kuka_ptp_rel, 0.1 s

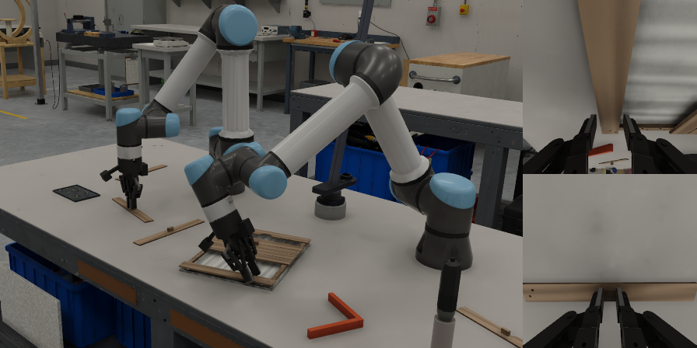R joints -30 2 141 143 90 -17, 425 -477 31, -1 0 -100, -22 -97 0, 17. L joints 25 33 93 104 111 -41, 540 140 38, -16 47 -87, -94 -33 0, 38. Camera 1555 1042 698, -72 -62 -29, -66 75 3

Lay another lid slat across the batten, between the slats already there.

R: PTP_REL {A1 -0.01, A2 -1.10, A3 -0.39, A4 -1.50, A5 0.00, A6 -0.01}
R: GRIP(0.0)
L: PTP_REL {A1 0.00, A2 -0.47, A3 -0.27, A4 -0.74, A5 0.00, A6 0.00}
